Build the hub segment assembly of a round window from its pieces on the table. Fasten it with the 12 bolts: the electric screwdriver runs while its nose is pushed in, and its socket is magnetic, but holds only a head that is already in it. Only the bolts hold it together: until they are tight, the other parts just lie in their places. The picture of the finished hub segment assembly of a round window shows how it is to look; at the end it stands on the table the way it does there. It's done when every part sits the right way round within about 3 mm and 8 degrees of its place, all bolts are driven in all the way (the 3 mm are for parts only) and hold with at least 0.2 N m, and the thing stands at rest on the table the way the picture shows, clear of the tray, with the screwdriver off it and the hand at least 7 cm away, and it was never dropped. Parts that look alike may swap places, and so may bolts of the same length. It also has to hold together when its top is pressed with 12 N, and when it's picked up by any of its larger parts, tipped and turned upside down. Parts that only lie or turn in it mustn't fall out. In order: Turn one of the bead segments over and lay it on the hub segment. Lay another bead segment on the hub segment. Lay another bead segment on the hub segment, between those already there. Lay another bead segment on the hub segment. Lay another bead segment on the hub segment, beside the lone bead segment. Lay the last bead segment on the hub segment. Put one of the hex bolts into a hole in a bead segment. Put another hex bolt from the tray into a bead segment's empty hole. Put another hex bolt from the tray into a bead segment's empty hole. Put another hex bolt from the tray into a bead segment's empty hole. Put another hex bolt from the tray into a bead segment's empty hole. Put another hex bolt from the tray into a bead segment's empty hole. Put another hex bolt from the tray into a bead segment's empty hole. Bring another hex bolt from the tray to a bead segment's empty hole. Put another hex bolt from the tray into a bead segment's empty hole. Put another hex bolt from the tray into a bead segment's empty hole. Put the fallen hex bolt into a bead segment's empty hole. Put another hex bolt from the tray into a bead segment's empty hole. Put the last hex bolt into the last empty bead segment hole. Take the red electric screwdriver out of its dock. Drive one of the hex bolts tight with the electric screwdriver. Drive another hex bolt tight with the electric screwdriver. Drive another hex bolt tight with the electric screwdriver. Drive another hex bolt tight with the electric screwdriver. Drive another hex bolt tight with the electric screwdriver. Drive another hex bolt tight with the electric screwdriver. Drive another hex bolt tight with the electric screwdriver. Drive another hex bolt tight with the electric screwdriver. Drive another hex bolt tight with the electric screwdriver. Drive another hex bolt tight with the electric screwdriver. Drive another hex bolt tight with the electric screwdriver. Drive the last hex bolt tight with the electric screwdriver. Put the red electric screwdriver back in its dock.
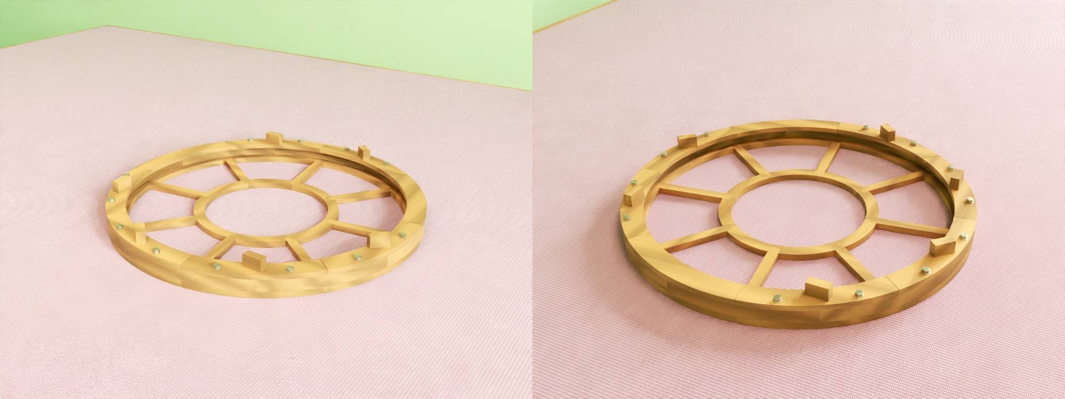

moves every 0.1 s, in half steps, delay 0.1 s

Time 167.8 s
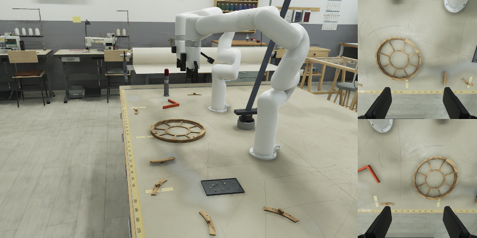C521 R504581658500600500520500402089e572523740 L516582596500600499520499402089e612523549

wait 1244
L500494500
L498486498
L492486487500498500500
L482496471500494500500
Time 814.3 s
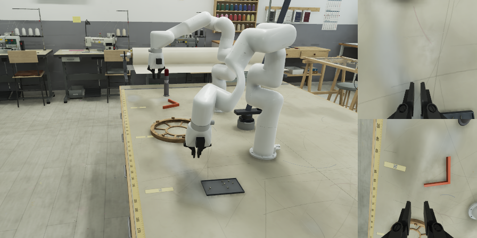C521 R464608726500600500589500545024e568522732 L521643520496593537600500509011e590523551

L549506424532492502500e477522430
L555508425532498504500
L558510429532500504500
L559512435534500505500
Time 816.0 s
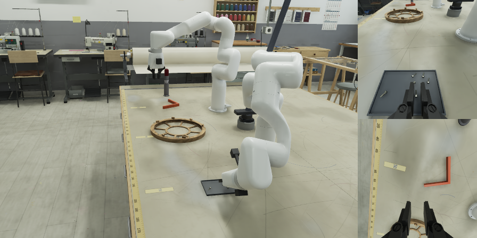C521 R464608726500600500589500545024e568522732 L550652486488557581599500515011e582546510

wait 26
L500502500
L498504500500496500500
L498508502500492500500
L498510502500492500500
L498510500500494500500
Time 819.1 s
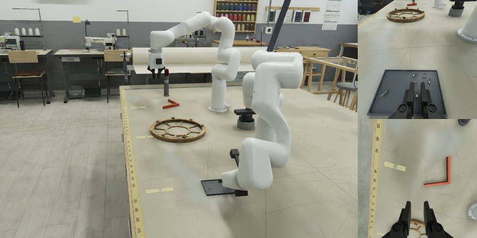C521 R464608726500600500589500545024e568522732 L549653486485557581598500518011e582546510

L498510500
L500510500
L500508500
L500508498
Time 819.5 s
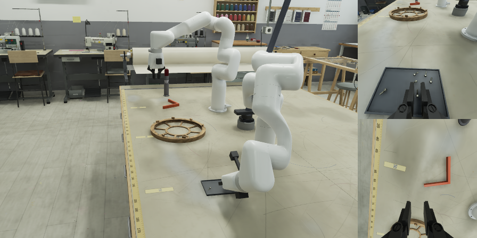C521 R464608726500600500589500545024e568522732 L549655486483557580598500520011e582546509

L500506500
L500506500
hold
L500504500
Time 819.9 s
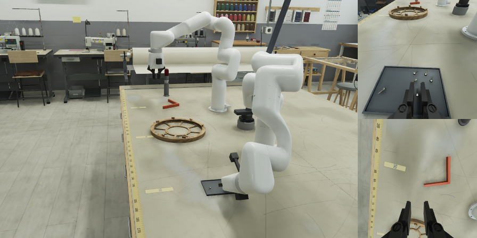C521 R464608726500600500589500545024e568522732 L549657486483557580598500520011e582547509

L500500500
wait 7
L500502502500500500488
hold
hold
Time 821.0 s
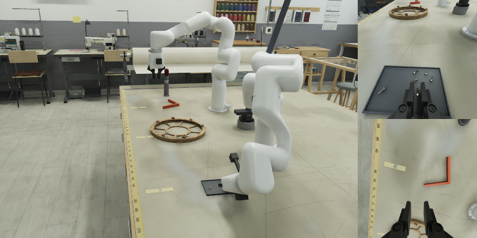C521 R464608726500600500589500545024e568522732 L549657486483557580598500520009e582547509

hold
hold
hold
hold
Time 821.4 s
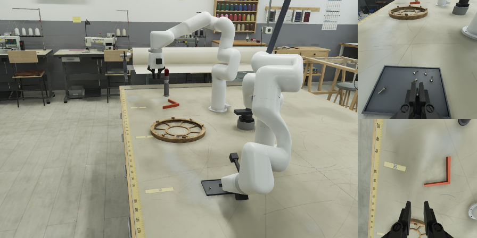C521 R464608726500600500589500545024e568522732 L549657486483557580598500520006e582547509

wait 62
L498496502
L497488504
L488478515498502500500
L480472526494506497500
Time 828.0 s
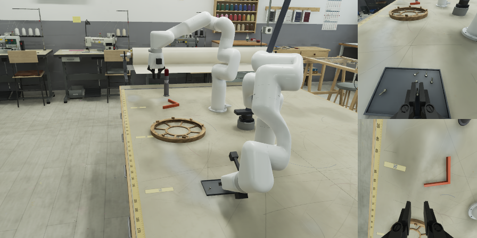C521 R464608726500600500589500545024e568522732 L549655486483557580598500520006e582546509

L466470542488512496500
L458472555482518498500
L451476568480522497500
L450480574478522497500
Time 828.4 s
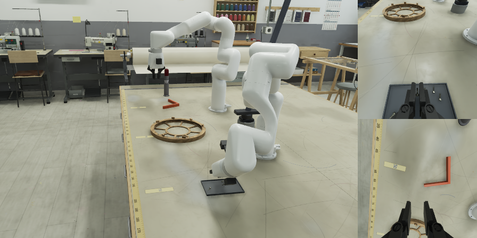C521 R464608726500600500589500545024e568522732 L541649496492565576599500510006e581539518

L451484576478522499500
L451486582478522501500
L455488583478522501500
L459488583478520501500
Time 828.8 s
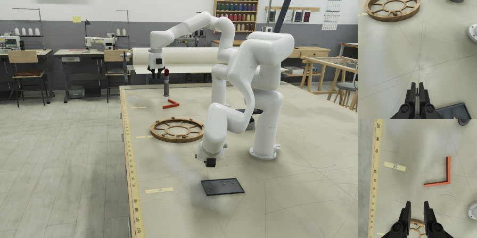C521 R464608726500600500589500545024e568522732 L531646513504576565600500494006e581530533

L462490586479520503500
L466490588479520503500
L470492589481518504500
L468492589481518506500
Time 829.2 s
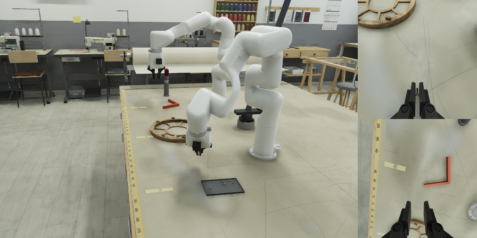C521 R464608726500600500589500545024e568522732 L523644532512585551598499479006e585525546

L472496589481518506500
L474496591481520506500
L478496592481520506500
L482498590483518508500
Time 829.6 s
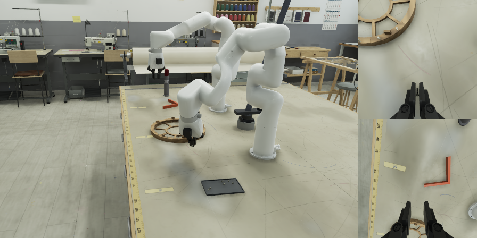C521 R464608726500600500589500545024e568522732 L517643551514592537594499466006e589523555

L486500591483518510500
L490498589483518508500
L492496590483518510500
L495498596485520510500
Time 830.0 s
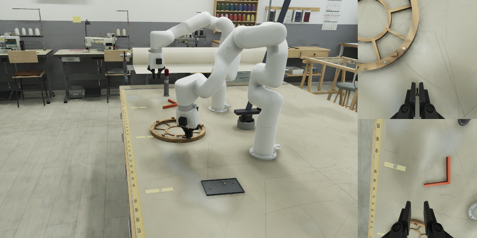C521 R464608726500600500589500545024e568522732 L514642570513596523589499454006e592522561

L496500602485520510500
L499498597485518510500
L503500597484518512500
L507500598486520512500
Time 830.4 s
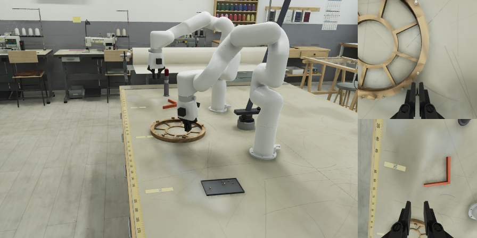C521 R464608726500600500589500545024e568522732 L514642591508599509581499442006e594522565

L512502592486518512500
L512502592486518512500
L516502593486520514500
L518502591486520514500
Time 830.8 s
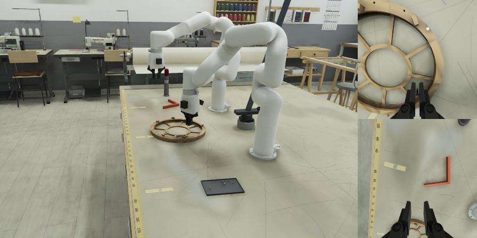C521 R464608726500600500589500545024e568522732 L516643612500600498572499431006e592522567

L520504589488520515500
L522506590488520515500
L528506589488520517500
L531508585487520518500
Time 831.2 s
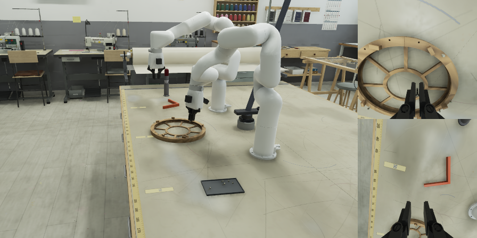C521 R464608726500600500589500545024e568522732 L521644631488599490561499421006e585524570

L535512581487522518500
L536514576489522519500
L533518567492520517500
L524518550494516515500
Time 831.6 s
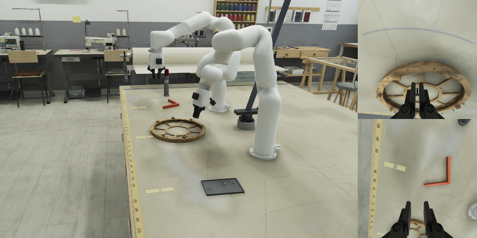C521 R464608726500600500589500545024e568522732 L528646648473595485548499412006e577527576

L514520528
L508516515497504504500
L501510504
L500504502
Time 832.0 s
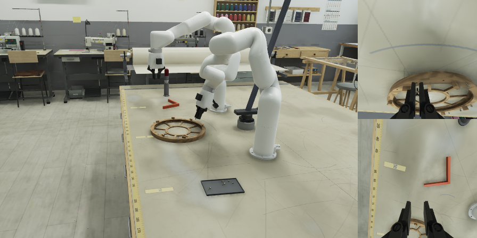C521 R464608726500600500589500545024e568522732 L531650654467593483543499410006e573531581

hold
hold
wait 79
L502504502
L502506502
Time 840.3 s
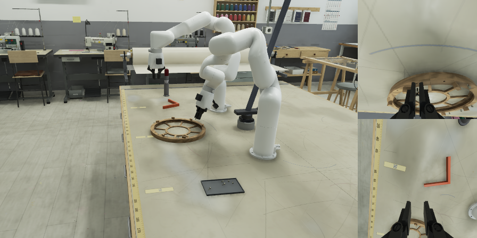C521 R464608726500600500589500545024e568522732 L531651654467593483543499410006e573531582

L500508502
L498506502
L500506500
L500504500
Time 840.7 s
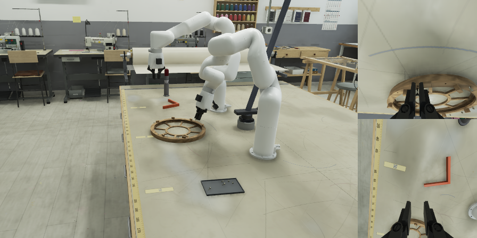C521 R464608726500600500589500545024e568522732 L531652654467593483543499410006e572532582

L500506498
hold
L500502500
L500502502
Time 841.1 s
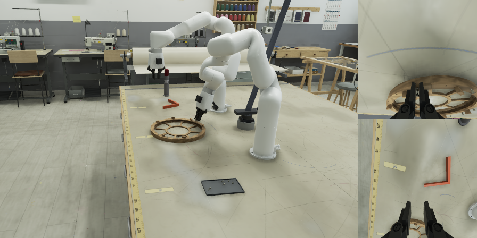C521 R464608726500600500589500545024e568522732 L531653654467593483543499410006e571532583

hold
L500502500
hold
hold
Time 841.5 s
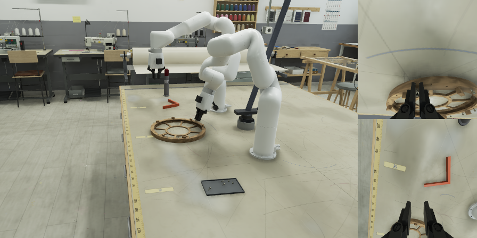C521 R464608726500600500589500545024e568522732 L531653654467593483543499410006e571532583

hold
L498500500
hold
L498502502
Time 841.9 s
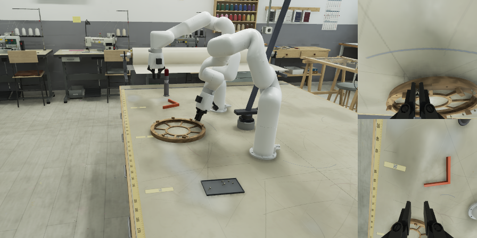C521 R464608726500600500589500545024e568522732 L531653654467593483543499410006e571532583

L500502502
L500502500
L502502500
hold
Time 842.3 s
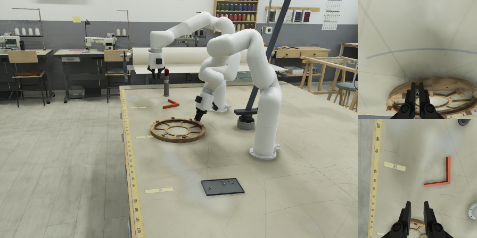C521 R464608726500600500589500545024e568522732 L531654655467593483543499410006e570533583

hold
L500502498
hold
hold
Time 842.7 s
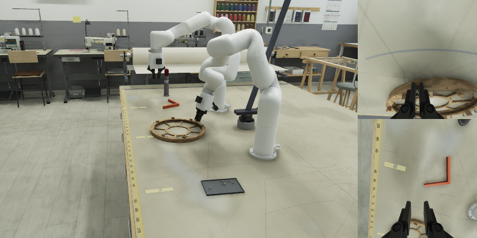C521 R464608726500600500589500545024e568522732 L531654654467593483543499410006e570533583

hold
hold
hold
hold
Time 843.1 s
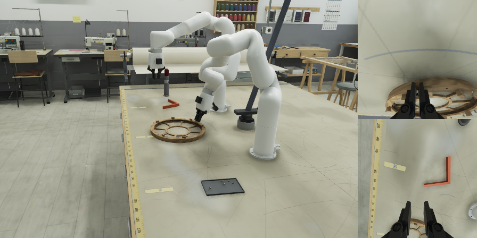C521 R464608726500600500589500545024e568522732 L531654654467593483543499410006e570533583

hold
hold
hold
hold
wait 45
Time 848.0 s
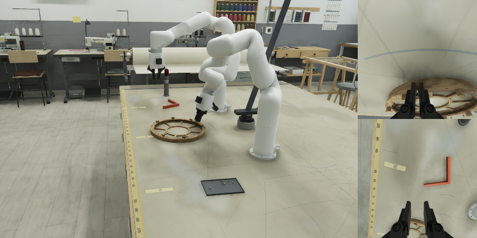C521 R464608726500600500589500545024e568522732 L531654654467593483543499410006e570533583

hold
hold
hold
hold
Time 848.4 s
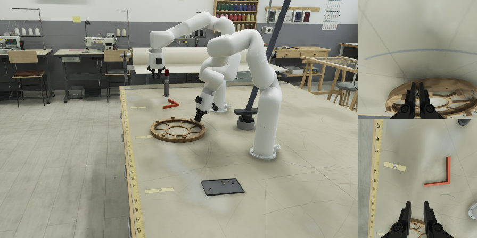C521 R464608726500600500589500545024e568522732 L531654654467593483543499410006e570533583

hold
hold
L500500500500500500515
L500500500500500500506
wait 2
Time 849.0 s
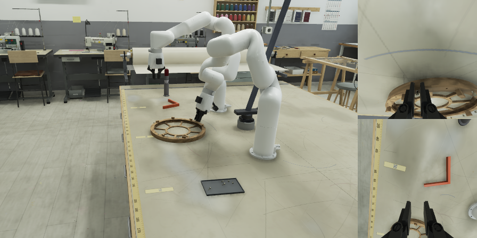C521 R464608726500600500589500545024e568522732 L531654654467593483543499410013e570533583

L500500500
L498494498
L495486495
L482478483502500498500
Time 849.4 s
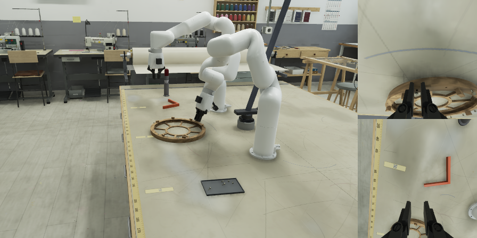C521 R464608726500600500589500545024e568522732 L531653654467593483543499410012e571532583

L472476470503500494500
L458476452506498487500
L453478441509500479500
L447480426511500477500
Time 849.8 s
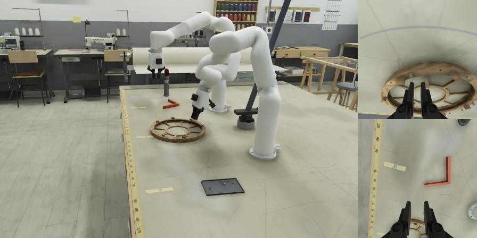C521 R464608726500600500589500545024e568522732 L524648647473595486543499410012e574529577

L452482423511500475500
L454486421511500475500
L451488413514498474500
L459492414514500474500
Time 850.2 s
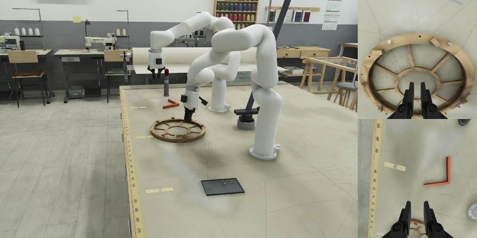C521 R464608726500600500589500545024e568522732 L514645630490599494543499410012e578526569

L461494414511500475500
L466494411511496475500
L470494409511494475500e483506461
L476494408511492475500
